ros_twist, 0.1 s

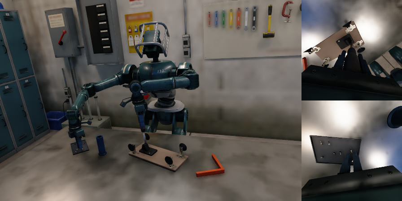R 579 -332 32, 0 0 -100, 44 90 0, 10. L 491 56 176, -1 5 -100, -86 -51 -1, 36. Base. Camera 1493 541 677, -87 -36 -32, -35 93 -10

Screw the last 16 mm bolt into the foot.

right_twist: {linear: {x: 0.000, y: 0.000, z: 0.000}, angular: {x: 0.00, y: 0.00, z: 0.00}}
right_gripper: {position: 0.010}
left_twist: {linear: {x: 0.000, y: 0.000, z: 0.000}, angular: {x: 0.00, y: 0.00, z: 0.00}}
left_gripper: {position: 0.000}
cmd_vel: {linear: {x: 0.000, y: 0.000}, angular: {z: 0.00}}
